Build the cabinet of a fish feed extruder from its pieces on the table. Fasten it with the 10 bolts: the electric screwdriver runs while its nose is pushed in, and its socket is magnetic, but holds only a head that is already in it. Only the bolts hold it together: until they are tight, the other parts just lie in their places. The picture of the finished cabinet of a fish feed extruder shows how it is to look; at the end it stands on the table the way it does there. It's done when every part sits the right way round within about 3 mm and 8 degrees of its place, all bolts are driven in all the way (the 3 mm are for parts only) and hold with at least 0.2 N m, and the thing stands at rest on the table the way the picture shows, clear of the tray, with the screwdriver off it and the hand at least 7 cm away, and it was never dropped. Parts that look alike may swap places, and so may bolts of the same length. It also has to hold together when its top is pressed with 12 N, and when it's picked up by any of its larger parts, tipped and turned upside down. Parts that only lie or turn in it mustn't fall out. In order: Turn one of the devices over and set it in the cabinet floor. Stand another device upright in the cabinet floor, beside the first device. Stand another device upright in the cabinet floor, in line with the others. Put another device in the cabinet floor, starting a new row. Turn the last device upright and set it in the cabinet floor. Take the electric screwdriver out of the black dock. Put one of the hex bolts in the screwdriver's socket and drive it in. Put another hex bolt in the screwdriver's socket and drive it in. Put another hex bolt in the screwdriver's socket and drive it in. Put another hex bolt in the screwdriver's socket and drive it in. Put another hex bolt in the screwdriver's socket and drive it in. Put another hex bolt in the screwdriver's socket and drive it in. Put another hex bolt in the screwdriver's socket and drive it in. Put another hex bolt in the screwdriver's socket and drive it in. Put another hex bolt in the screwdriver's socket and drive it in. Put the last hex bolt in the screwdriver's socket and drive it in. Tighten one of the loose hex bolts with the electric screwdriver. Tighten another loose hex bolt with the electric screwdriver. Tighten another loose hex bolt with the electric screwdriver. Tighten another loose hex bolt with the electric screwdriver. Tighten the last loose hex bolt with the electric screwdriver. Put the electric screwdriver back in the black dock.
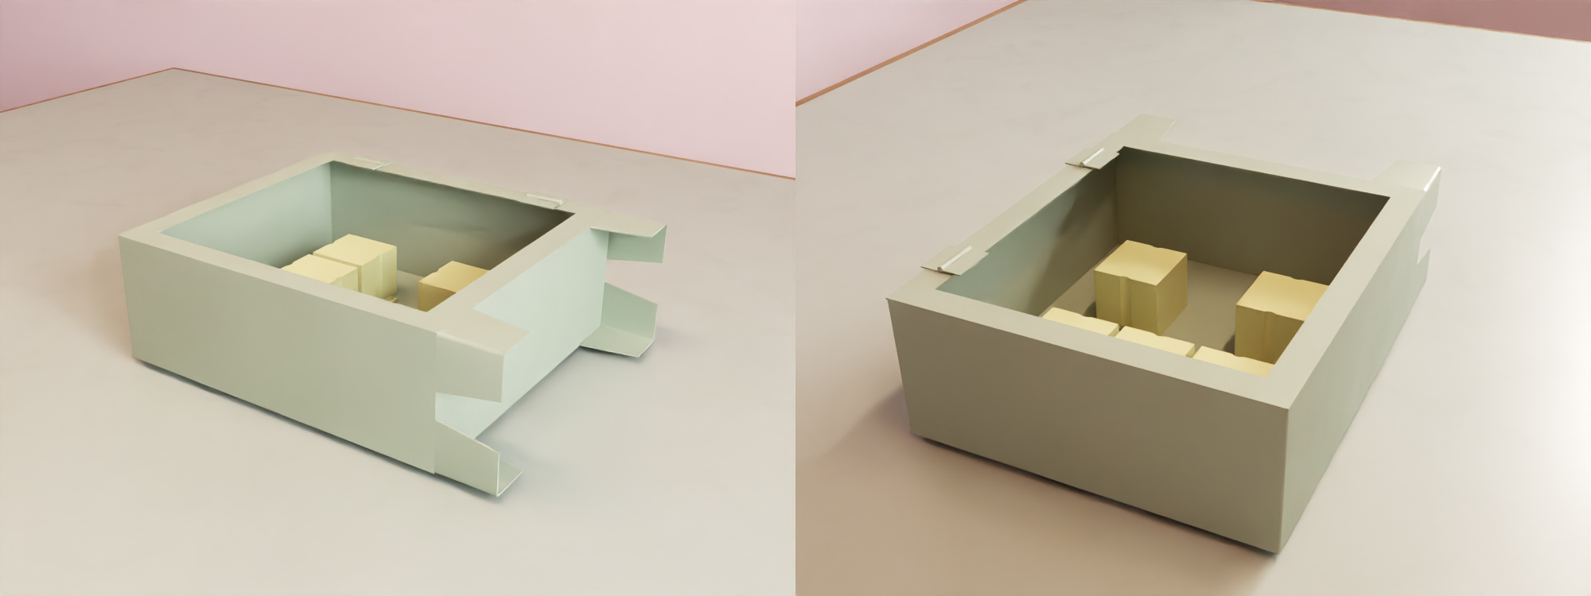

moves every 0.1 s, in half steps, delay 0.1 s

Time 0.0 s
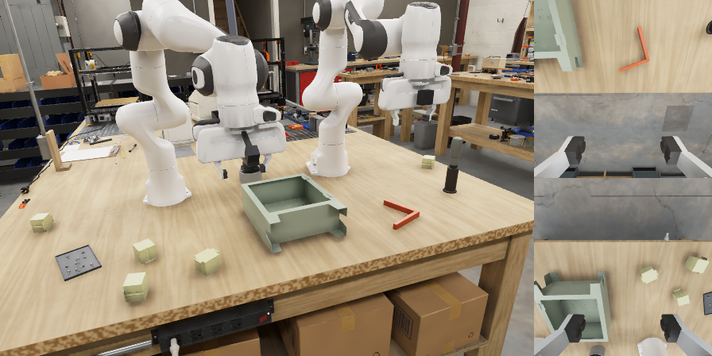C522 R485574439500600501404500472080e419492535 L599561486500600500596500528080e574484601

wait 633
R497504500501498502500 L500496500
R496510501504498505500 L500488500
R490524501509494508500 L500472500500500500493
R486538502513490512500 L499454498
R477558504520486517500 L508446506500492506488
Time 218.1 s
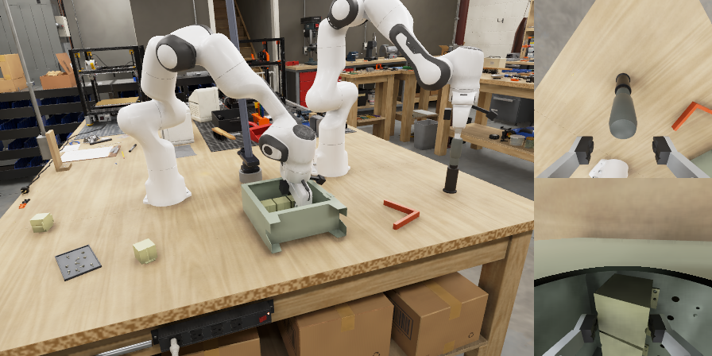C522 R519636530488593534529536411061e443505534 L670592554500600500452500412063e584483613

hold
hold
R500494500
R500486500
R500470500
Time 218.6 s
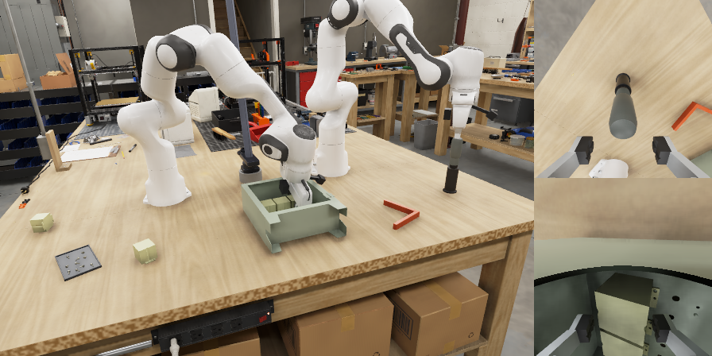C522 R519635530488593534529536412062e443505534 L670592554500600500452500412063e584483613

R497456500
R499434498
R499418498
R496406493
R489406481500498500500
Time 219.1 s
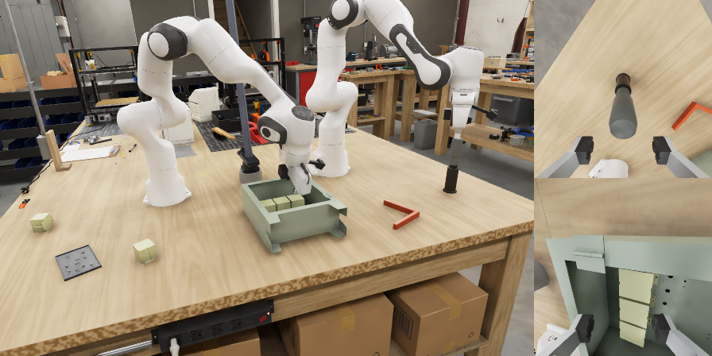C522 R519619530489593534529536411062e437498540 L670592554500600500452500412063e584483613

R474434457500494500500
R459468433500492500504
R446496415500492500500
R442504413500490500500
R437510414498490501500
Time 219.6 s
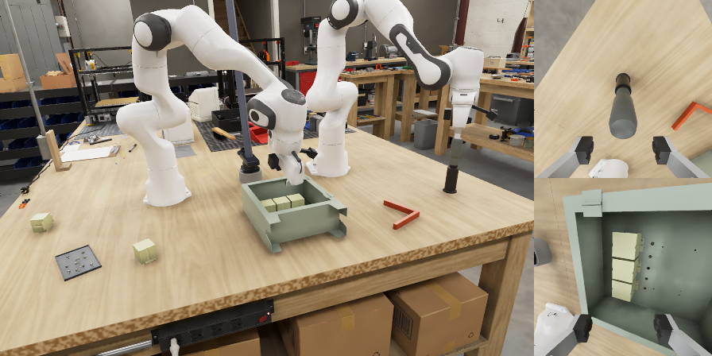C522 R509608514488594533535535413066e428492543 L670592554500600500452500412063e584483613

R436510415497492500500
R434508417497492500500
R434506417497492500500
R433508418498494501503
R431510422498494501500
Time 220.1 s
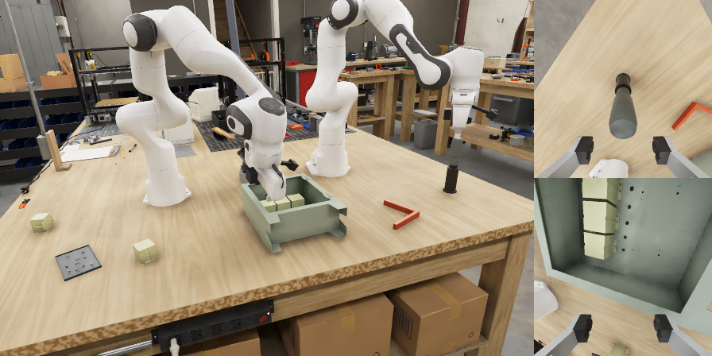C522 R492610492486594530542533416066e423492538 L670592554500600500452500412063e584483613

R427510426497494500500
R426510432499492498497
R420512437497492500500
R418514444498494501500
R414510445498494501500
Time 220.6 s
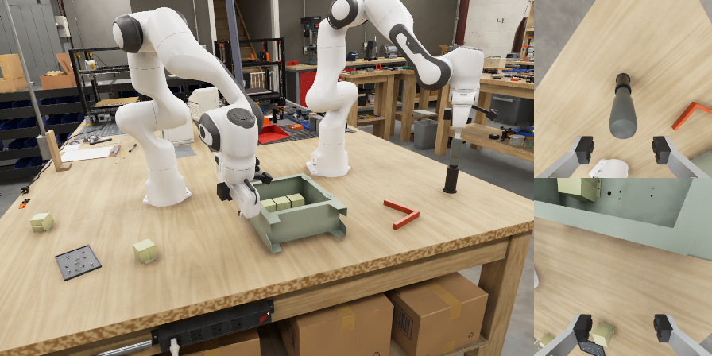C522 R472613474484595528548532418066e419493533 L670592554500600500452500412063e584483613

R414508445498494501500
R411506445497494500500
R408508450499494498500
R402510465500494500504
R399510483498494501500
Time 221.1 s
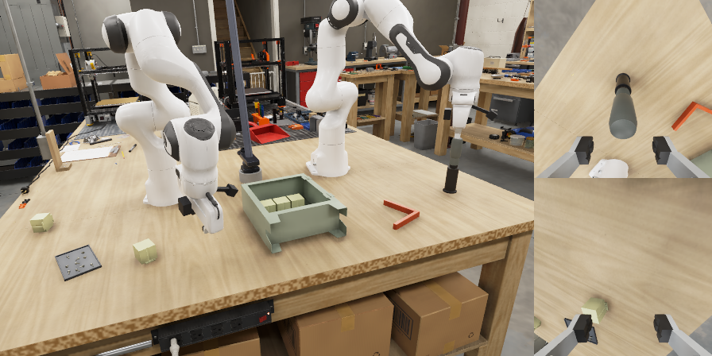C522 R448615460483595526553531421066e413493530 L670592554500600500452500412063e584483613

R398508500498492501500
R400504512497492500500
R399506517497494500500
R399508520498494501500
R405520521500494503500
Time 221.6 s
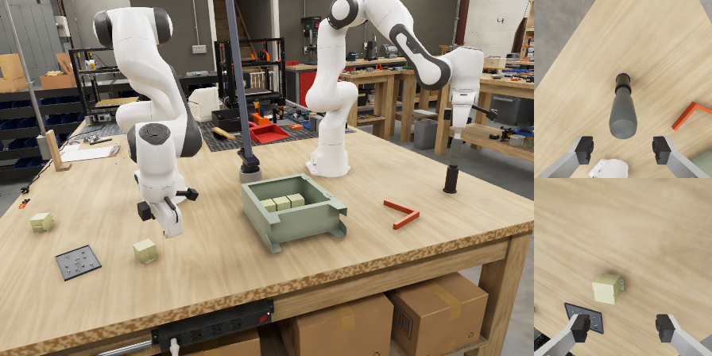C522 R421617461482595524558530425070e405490534 L670592554500600500452500412063e584483613

R419530519498494501503
R442540515
R468544512
R488538508501500502497
R495528504
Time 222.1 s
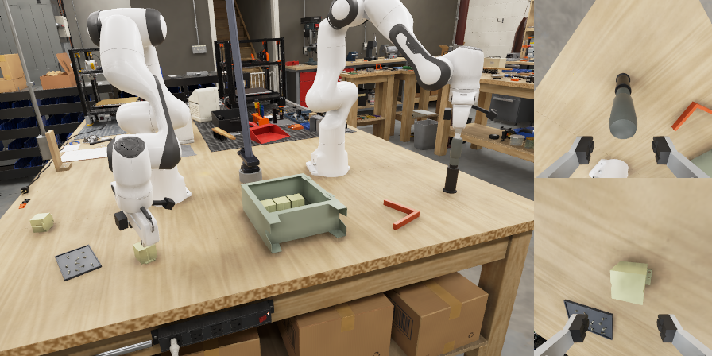C522 R405627465481595523561530427073e401490533 L670592554500600500452500412063e584483613

R500514500
R500506500
hold
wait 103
R500502500
R501508502
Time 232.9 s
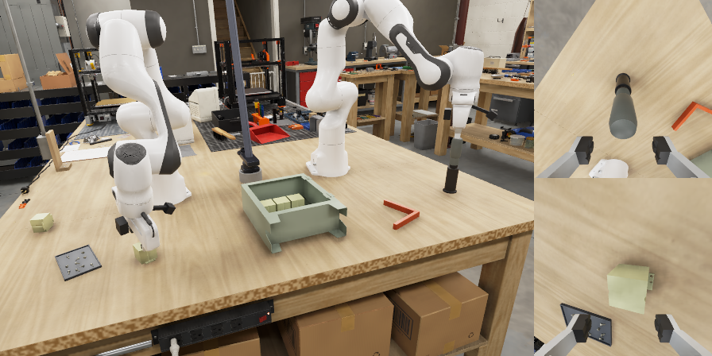C522 R405629465480595523561530427068e401492530 L670592554500600500452500412063e584483613

R500518503
R498530504
R495536504
R497532503
R500524503
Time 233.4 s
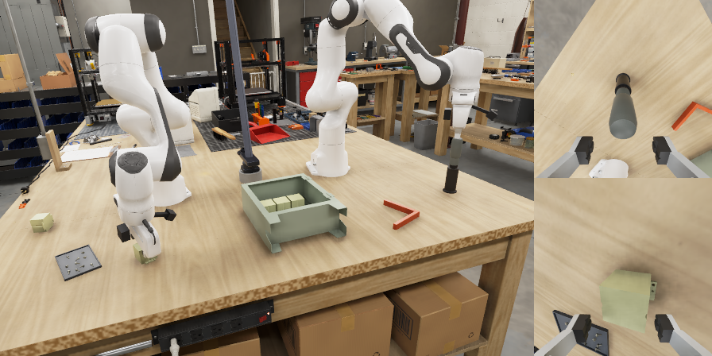C522 R405636466480595523561531427068e402494526 L670592554500600500452500412063e584483613

R501512502
hold
hold
R500500500499500498495
hold
R500500500500500500500
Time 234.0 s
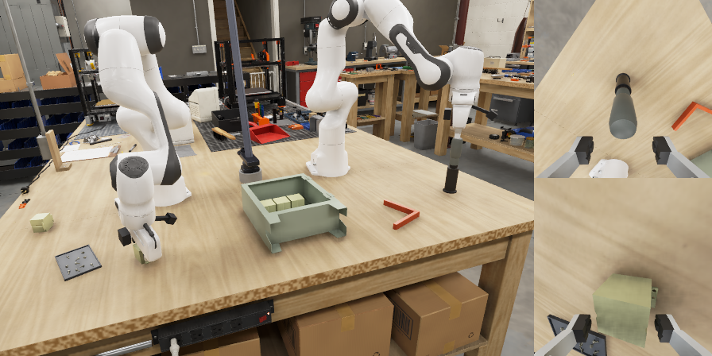C522 R405638466481595523561530426068e402496524 L670592554500600500452500412063e584483613

R500500500500500500495
hold
R500500500500500500495
hold
R500500500500500500495
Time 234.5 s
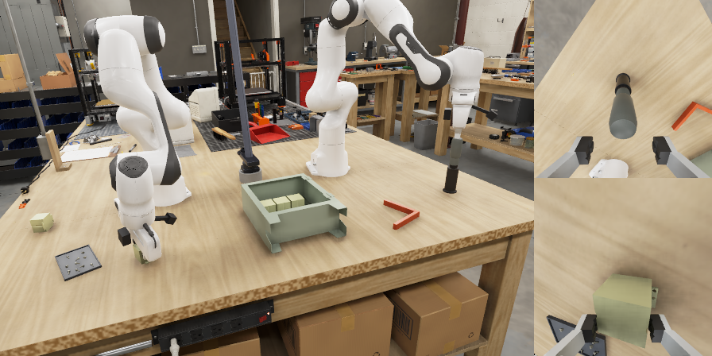C522 R405638466481596523561530426053e402496524 L670592554500600500452500412063e584483613

hold
R500500500500500500495
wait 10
R500496500
R500488500
R502476499
R502460499500498500500
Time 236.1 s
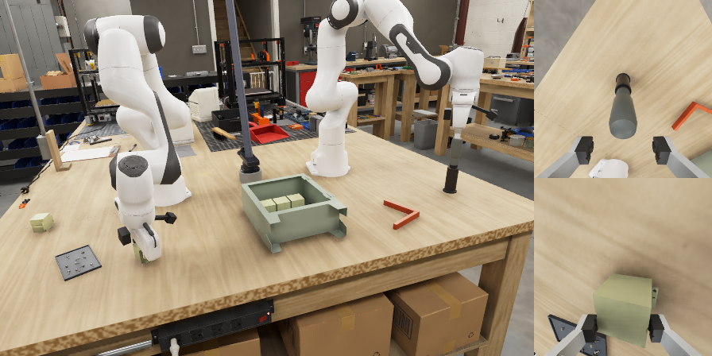C522 R405637467481595523561530426052e402495524 L670592554500600500452500412063e584483613

R513448497500492497500
R538442486499478493500
R563450478501464489500
R580470471501454486500
R588484470500450484500
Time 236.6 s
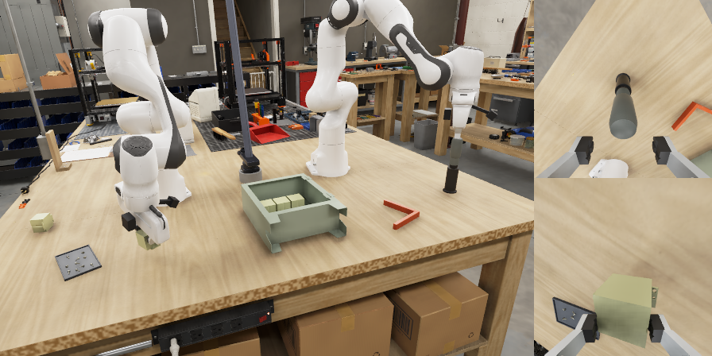C522 R412625464482596519573526437052e402490533 L670592554500600500452500412063e584483613

R590486470498446486500
R590480470497446487500
R587484479497448487500
R586486493497448487500
R584486510495448488500
